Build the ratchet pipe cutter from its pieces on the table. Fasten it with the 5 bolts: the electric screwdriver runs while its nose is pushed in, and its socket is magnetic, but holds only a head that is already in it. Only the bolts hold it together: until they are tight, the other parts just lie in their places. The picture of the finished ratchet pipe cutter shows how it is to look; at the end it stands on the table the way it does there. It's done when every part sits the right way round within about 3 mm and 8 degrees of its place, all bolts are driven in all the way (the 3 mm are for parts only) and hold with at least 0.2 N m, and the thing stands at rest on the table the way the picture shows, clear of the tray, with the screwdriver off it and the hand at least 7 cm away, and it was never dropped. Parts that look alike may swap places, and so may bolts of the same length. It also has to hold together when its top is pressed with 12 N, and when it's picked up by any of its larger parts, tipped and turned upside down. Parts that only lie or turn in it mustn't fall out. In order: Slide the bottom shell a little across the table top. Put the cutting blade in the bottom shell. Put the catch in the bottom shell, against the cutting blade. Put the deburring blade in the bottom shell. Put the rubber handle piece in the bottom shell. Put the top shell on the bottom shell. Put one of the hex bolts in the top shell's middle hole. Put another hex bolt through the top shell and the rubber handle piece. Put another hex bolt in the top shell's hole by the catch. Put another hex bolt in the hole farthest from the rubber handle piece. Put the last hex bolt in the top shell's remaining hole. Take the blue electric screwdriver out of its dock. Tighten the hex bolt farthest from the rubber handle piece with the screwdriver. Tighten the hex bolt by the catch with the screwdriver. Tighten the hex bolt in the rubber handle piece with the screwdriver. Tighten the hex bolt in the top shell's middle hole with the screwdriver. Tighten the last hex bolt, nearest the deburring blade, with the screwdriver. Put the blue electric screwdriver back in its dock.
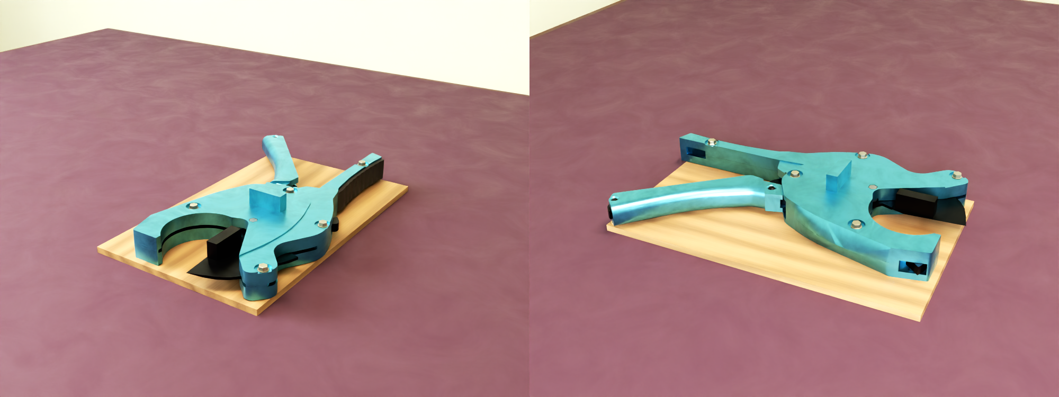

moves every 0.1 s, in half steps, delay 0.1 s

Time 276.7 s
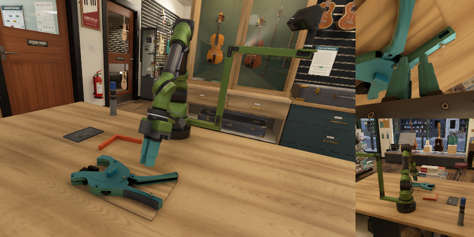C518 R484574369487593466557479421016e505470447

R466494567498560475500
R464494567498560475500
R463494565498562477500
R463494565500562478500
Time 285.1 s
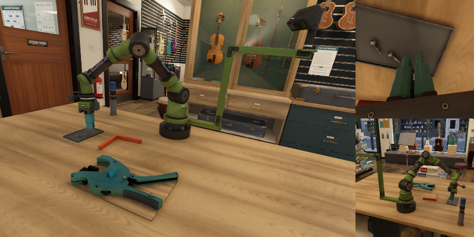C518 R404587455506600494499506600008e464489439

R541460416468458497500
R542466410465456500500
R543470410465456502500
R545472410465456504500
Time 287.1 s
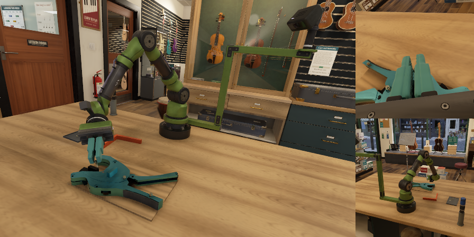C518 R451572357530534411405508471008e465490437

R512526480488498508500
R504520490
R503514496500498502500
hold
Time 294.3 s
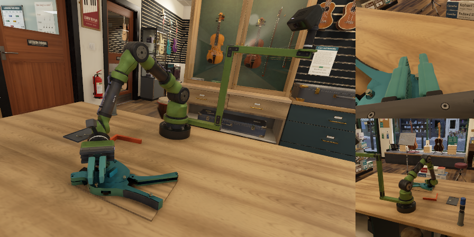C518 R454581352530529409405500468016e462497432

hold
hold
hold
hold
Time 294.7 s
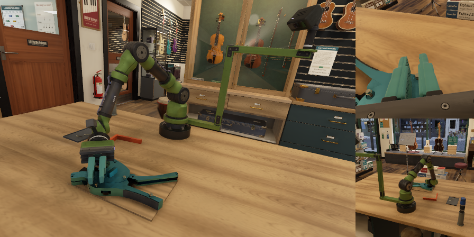C518 R454581352530529409405500468016e462497432

hold
hold
hold
hold
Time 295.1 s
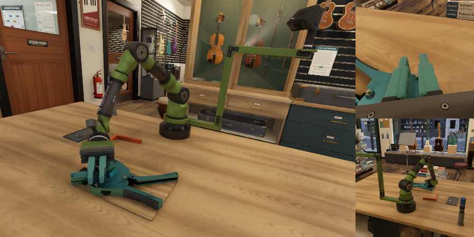C518 R454581352530529409405500468016e462497432

hold
hold
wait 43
R500496500
R500488500
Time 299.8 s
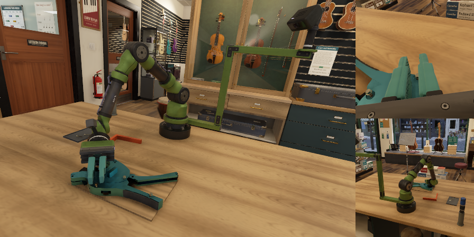C518 R454581352530529409405500468016e462497432

R497478504502502498500
R492470511507502495500
R482464525516506489500
R471464542525510482500
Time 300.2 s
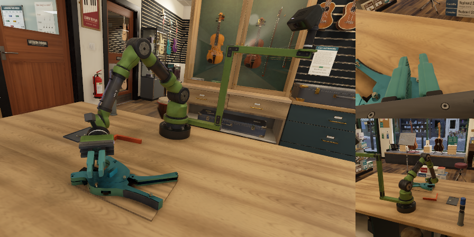C518 R452576354530531410405504470016e463493434

R458472560535514475500
R447480572541518470500
R442488580546522467500
R442492581548524468500
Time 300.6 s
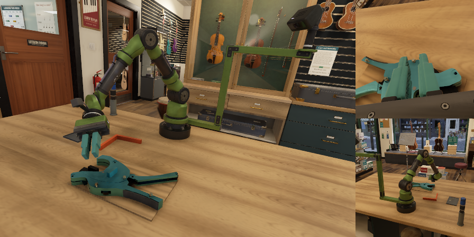C518 R443570367527549417405528485016e469484442

R439496583550528470500
R439500585549532472500
R439504587547534475500
R439506587546536477500
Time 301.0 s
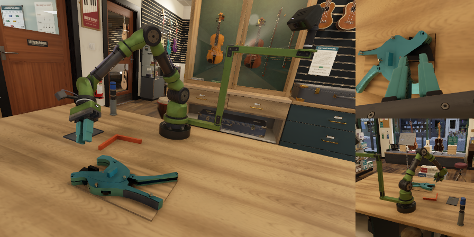C518 R430570385524570433414547519016e472480445

R439508587546540479500
R438510589546542481500
R438512589545544485500
R438514589545544487497
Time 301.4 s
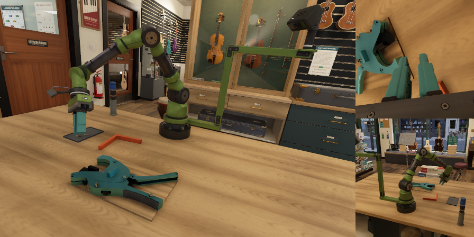C518 R416572405518586453433546558016e471480445

R439516587542546491507
R439518587539546494500
R441522583539546498500
R444528582538546500500
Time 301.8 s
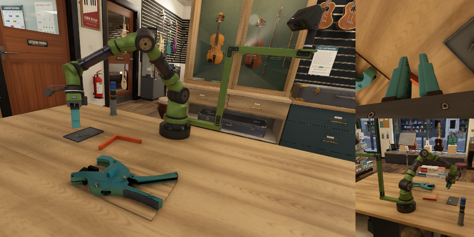C518 R403575423512596476460527588013e468485440

R449528573534542502500
R455526565528536505500
R467520549521526506500
R479514531514518502500
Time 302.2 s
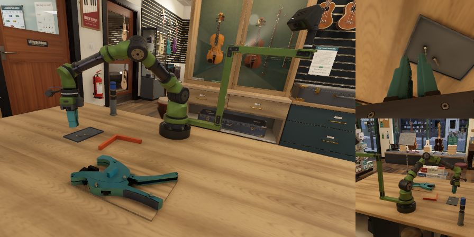C518 R393581439506600498489503599013e462495434

R489508514508510501500
hold
hold
hold
hold
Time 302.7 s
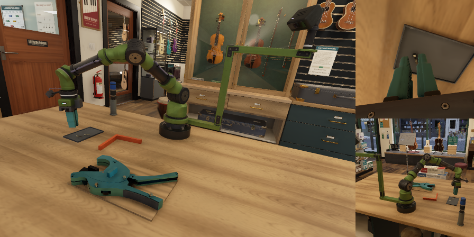C518 R391582441506600501494500600013e461497433

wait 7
R500502500
R500508500
R500518498
R500530498500498500500
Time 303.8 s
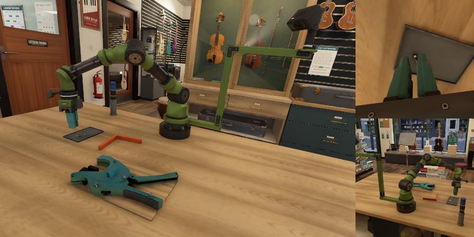C518 R391583441506600501493500600013e461497433

R502540500
R502542500
R502538500
R500526500
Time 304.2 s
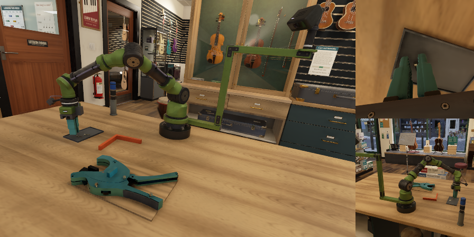C518 R392592441506600501492500600013e459501431

R500518498
R500510500
R500504500
hold
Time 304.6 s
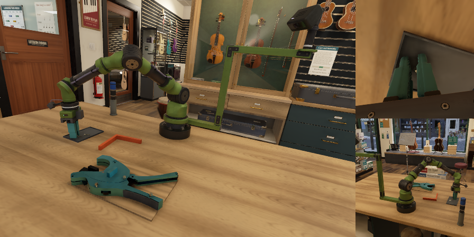C518 R392595441505600501492500600013e458502431

R500502500500500500487
hold
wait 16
R500498502
R500492500
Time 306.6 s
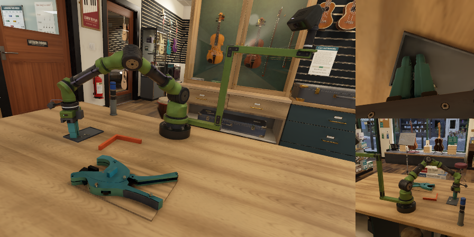C518 R392595441505600501492500600008e458502431

R503480494498498500500
R506466487494492501500
R513456472486486502500
R522450455479478503500
